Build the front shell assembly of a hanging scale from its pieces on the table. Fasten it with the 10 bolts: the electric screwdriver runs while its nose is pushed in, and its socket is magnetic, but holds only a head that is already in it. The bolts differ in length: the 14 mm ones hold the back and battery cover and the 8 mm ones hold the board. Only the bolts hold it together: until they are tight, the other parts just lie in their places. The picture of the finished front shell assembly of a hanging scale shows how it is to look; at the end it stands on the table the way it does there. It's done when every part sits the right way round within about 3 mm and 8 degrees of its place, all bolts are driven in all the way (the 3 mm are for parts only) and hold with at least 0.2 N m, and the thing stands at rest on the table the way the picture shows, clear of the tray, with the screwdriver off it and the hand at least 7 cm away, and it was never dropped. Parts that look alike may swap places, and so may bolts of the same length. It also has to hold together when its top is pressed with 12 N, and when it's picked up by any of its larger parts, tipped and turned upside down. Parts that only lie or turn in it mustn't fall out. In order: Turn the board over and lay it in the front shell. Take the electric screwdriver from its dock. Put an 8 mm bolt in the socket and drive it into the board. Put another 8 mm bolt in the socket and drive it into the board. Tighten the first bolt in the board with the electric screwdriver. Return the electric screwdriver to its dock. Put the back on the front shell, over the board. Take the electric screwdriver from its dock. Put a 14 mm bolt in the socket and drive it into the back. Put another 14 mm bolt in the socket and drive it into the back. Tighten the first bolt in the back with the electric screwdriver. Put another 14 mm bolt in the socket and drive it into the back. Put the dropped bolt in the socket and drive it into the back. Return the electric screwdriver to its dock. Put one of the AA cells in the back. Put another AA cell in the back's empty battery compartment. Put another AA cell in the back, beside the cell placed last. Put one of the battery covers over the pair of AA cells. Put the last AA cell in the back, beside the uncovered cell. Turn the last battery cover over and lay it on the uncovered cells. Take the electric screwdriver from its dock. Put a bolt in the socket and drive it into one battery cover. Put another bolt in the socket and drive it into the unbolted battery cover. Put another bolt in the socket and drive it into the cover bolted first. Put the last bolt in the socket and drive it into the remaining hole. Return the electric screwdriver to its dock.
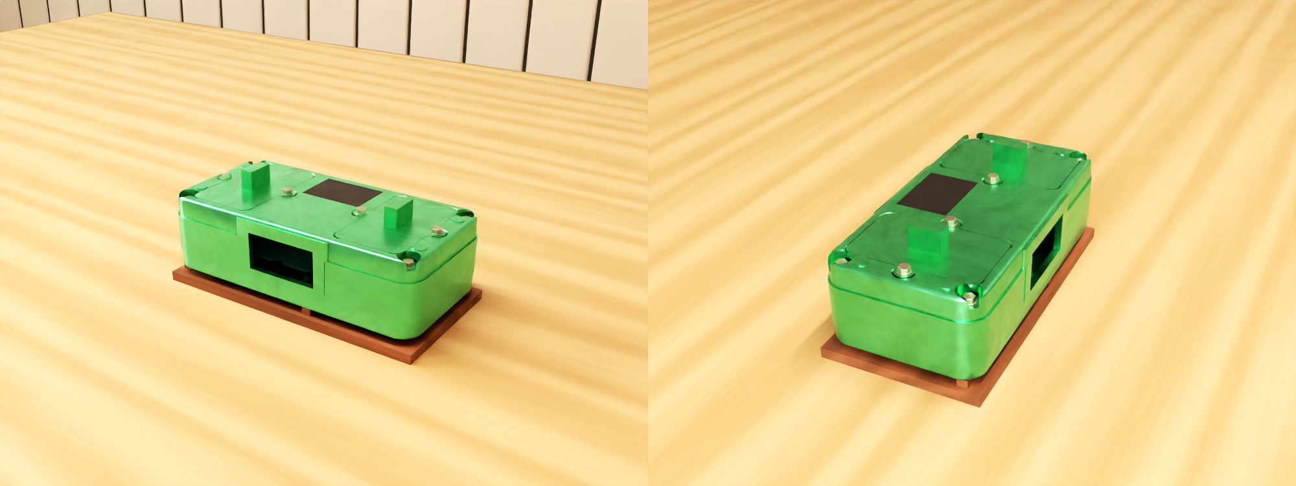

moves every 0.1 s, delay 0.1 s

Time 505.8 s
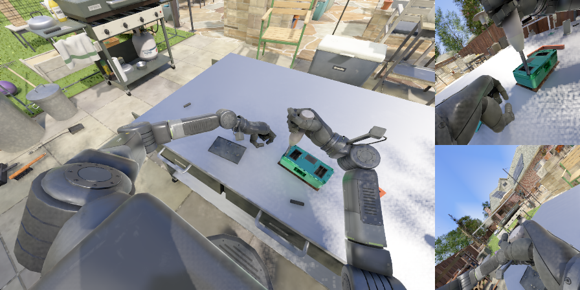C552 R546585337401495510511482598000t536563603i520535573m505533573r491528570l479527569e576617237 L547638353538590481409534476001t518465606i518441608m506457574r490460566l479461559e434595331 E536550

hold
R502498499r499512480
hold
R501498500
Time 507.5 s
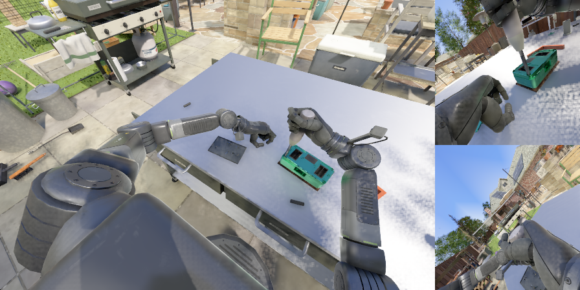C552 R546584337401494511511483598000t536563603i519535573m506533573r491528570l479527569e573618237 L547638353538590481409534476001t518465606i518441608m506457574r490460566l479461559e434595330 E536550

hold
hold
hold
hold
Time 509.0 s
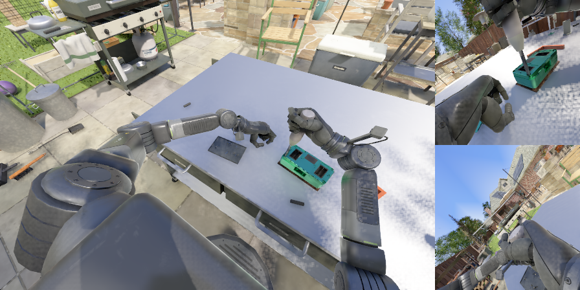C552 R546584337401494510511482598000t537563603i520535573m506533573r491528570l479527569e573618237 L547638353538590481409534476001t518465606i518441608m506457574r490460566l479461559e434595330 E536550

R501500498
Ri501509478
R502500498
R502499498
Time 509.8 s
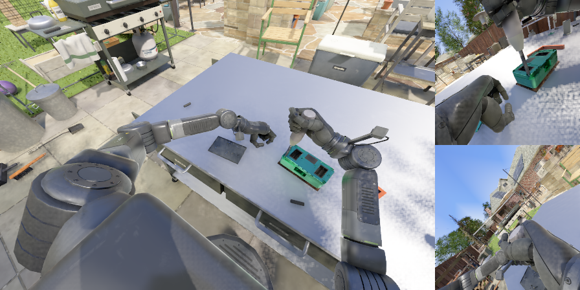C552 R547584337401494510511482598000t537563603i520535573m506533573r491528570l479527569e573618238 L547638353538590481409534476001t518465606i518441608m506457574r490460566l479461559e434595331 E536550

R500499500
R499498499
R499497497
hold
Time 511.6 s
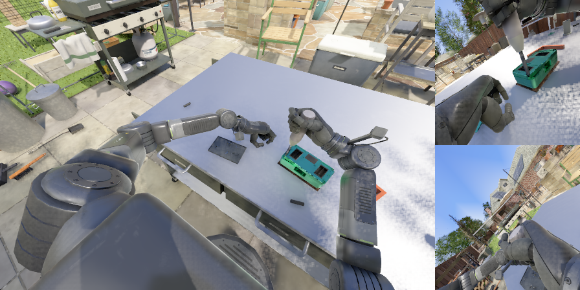C553 R547585337401494510511482598000t537563603i520535573m505533573r491528570l479527569e570618238 L547638353538590481409534476001t518465606i518441608m506457574r490460566l479461559e434595330 E536550

hold
hold
hold
hold
Rm500508480
hold
hold
hold
hold
hold
hold
hold
hold
hold
hold
Rr498512480
hold
hold
hold
hold
hold
hold
hold
hold
Rm499509481
hold
hold
hold
hold
hold
hold
hold
hold
Rm500509481
hold
Rr499512480
hold
hold
hold
hold
hold
hold
hold
Ri500509478
hold
hold
Ri501509478
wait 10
Rr498512480
hold
hold
hold
hold
hold
hold
Ri502509478
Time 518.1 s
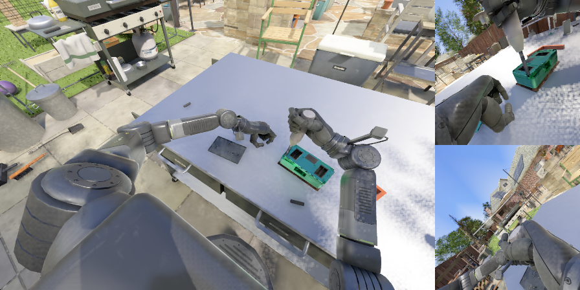C553 R547585337401494510511482598000t536563603i520535573m506533573r491528570l479527569e570618238 L547638353538590481409534476001t518465606i518441608m506457574r490460566l479461559e434595330 E536550

hold
hold
hold
hold
hold
hold
Ri501509478
hold
hold
hold
Rr499512480
hold
Rm499508480
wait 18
Rm500509481
Rr498512480
hold
hold
hold
hold
hold
hold
hold
hold
hold
hold
hold
hold
hold
hold
hold
Rr499512480
hold
hold
hold
hold
hold
hold
hold
hold
hold
hold
hold
hold
hold
hold
hold
hold
hold
Rr498512480
hold
hold
hold
hold
hold
Rm499508480
hold
hold
hold
hold
hold
hold
hold
hold
Rr499512480
hold
hold
hold
hold
hold
hold
hold
hold
Rm500509481
hold
hold
hold
hold
hold
hold
hold
hold
hold
Rr498512480
hold
hold
hold
hold
hold
hold
hold
hold
hold
hold
hold
hold
hold
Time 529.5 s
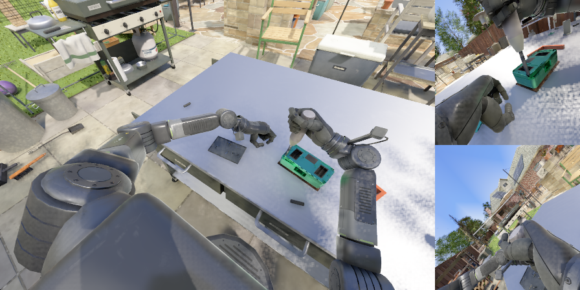C553 R547585337401494510511482598000t536563603i520535573m506533573r491528570l479527569e570618238 L547638353538590481409534476001t518465606i518441608m506457574r490460566l479461559e434595330 E536550

hold
hold
Rr499512480
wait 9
R500497498e505498499
R500496498
Re509497498
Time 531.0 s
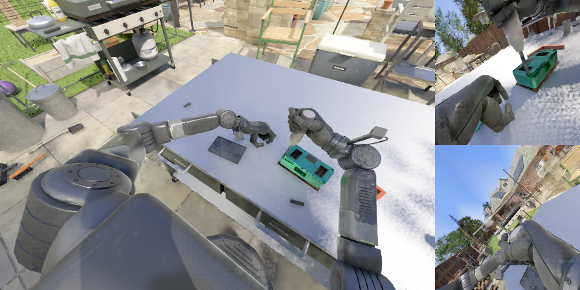C553 R547585337401494510511482598000t536563603i520535573m506533573r491528570l479527569e571618238 L547638353538590481409534476001t518465606i518441608m506457574r490460566l479461559e434595330 E536550

R500496499e511497498
R500496498
Re509498497
R499498497e509497496
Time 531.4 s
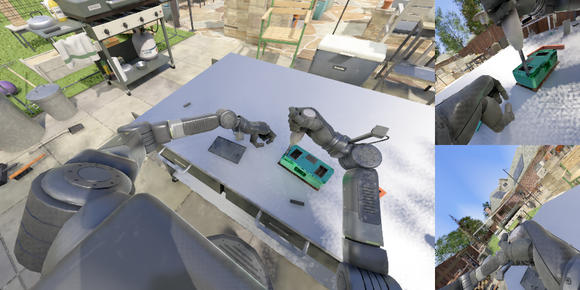C553 R547584337401494510511482598000t536563603i520535573m506533573r491528570l479527569e574618237 L547638353538590481409534476001t518465606i518441608m506457574r490460566l479461559e434595330 E536550

Re510497496
R499498497e509498496
R498499497m499508480r498512480e509498496
R498498497
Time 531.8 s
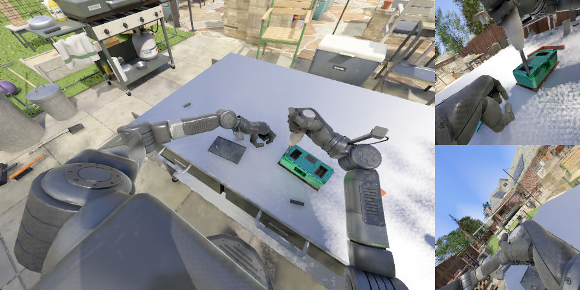C552 R546584337401494510511482598000t536563603i520535573m506533573r491528570l479527569e577617236 L547638353538590481409534476001t518465606i518441608m506457574r490460566l479461559e434595330 E536550

R499498497e508498497
R499498497e509497497
R499498498e509497497
hold
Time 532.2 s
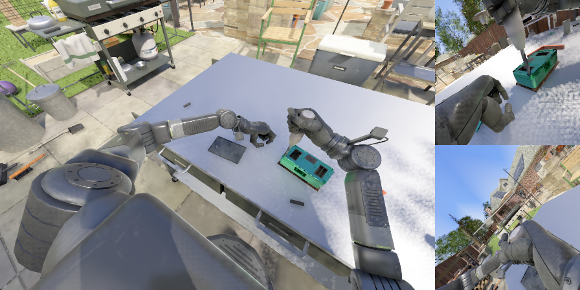C552 R546584336401494510511482598000t536563603i520535573m505533573r491528570l479527569e579617235 L547638353538590481409534476001t518465606i518441608m506457574r490460566l479461559e434595330 E536550

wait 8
Rm500509481
hold
hold
hold
Rr499512480
hold
hold
hold
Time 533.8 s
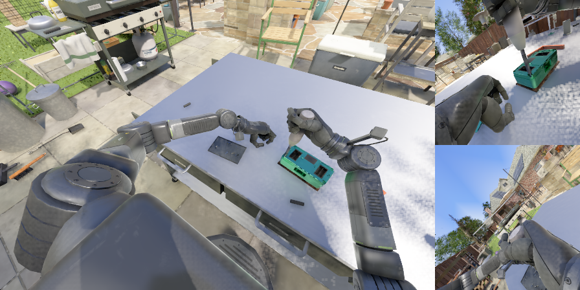C552 R546584336401494510511482598000t536563603i520535573m506533573r491528570l479527569e580616234 L547638353538590481409534476001t518465606i518441608m506457574r490460566l479461559e434595330 E536550

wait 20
Ri500509478
hold
hold
Ri501509478
hold
hold
hold
hold
hold
Rr498512481
hold
hold
hold
hold
hold
hold
hold
hold
hold
Ri502509478
hold
hold
hold
Rm499508481
Rr499512480
hold
Ri501509478
hold
hold
hold
hold
hold
hold
hold
hold
hold
hold
hold
hold
hold
hold
Rm500508481
hold
hold
R499498498
hold
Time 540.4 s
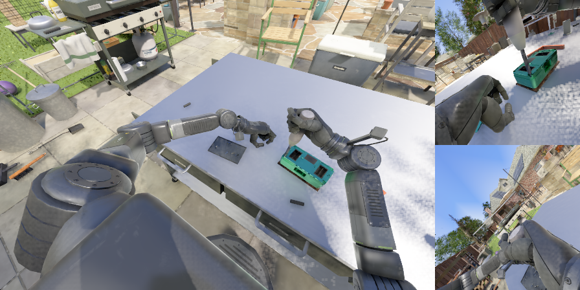C552 R546584336401494510511482598000t536563603i520535573m506533573r491528570l479527569e580616234 L547638353538590481409534476001t518465606i518441608m506457574r490460566l479461559e434595330 E536550

R499499498
hold
hold
R501498499
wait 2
Rr498512480
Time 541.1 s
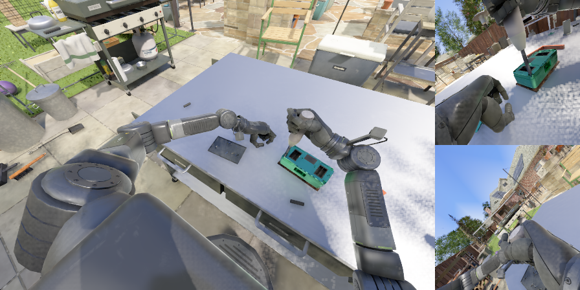C552 R545584336401494510511483598000t536563603i520535573m506533573r491528570l479527569e580616234 L547638353538590481409534476001t518465606i518441608m506457574r490460566l479461559e434595330 E536550

hold
hold
hold
hold
hold
hold
hold
hold
hold
hold
hold
hold
hold
hold
hold
hold
hold
hold
hold
hold
hold
hold
Rr499512481
hold
hold
hold
hold
hold
hold
hold
hold
hold
hold
hold
hold
hold
hold
hold
hold
hold
hold
hold
Rr498512480
hold
hold
hold
hold
hold
hold
hold
hold
hold
hold
hold
Rm499509481
hold
hold
hold
Rr499512480
hold
hold
hold
hold
hold
hold
hold
hold
hold
hold
hold
Rm500508481
hold
hold
hold
hold
hold
hold
hold
hold
hold
hold
hold
hold
hold
hold
hold
hold
hold
hold
hold
hold
hold
Rr498512481
hold
hold
hold
hold
hold
hold
hold
hold
hold
hold
hold
hold
hold
hold
hold
hold
hold
hold
Rr499512480
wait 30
Rr498512481
hold
hold
hold
hold
hold
hold
Rm499509481
hold
hold
hold
hold
hold
hold
Rr499512480
hold
hold
hold
hold
hold
hold
hold
hold
Rm500508481
hold
hold
hold
hold
hold
hold
hold
hold
hold
hold
hold
hold
hold
hold
hold
Rr498512480
hold
hold
hold
hold
hold
hold
hold
hold
hold
hold
hold
hold
hold
hold
hold
hold
hold
hold
hold
hold
hold
hold
Rr499512481
hold
hold
hold
hold
hold
hold
hold
hold
hold
hold
hold
hold
hold
hold
hold
hold
hold
hold
hold
hold
hold
hold
Rr498512480
hold
hold
hold
hold
hold
hold
hold
hold
hold
hold
hold
hold
hold
hold
hold
hold
hold
Rr499512480
hold
hold
hold
hold
hold
hold
Rm499509481
hold
hold
hold
hold
hold
hold
hold
hold
hold
hold
hold
R500499499
R500500498
hold
R500500498
R500500499
